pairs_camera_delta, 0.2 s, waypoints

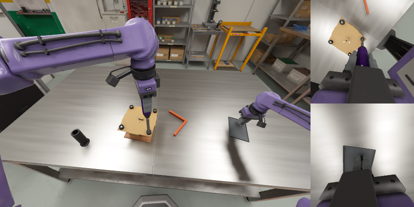R 519 113 683, 1 61 79, 100 5 -5, 8. L -33 4 411, 1 71 71, 30 67 -68, 34. Base. Head -3 45. Camera 584, 0 -71 -71

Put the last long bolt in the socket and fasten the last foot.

R: position x=+0 y=+5 z=+4 rotation rx=+0.1 ry=+0.0 rz=+0.0 grip=+1 | L: position x=+0 y=-1 z=-1 rotation rx=-0.2 ry=-0.3 rz=-0.2 grip=-10 | base forward=+0 left=+0 turn_left=+0.0 | head pan=-0.1 tilt=+0.0
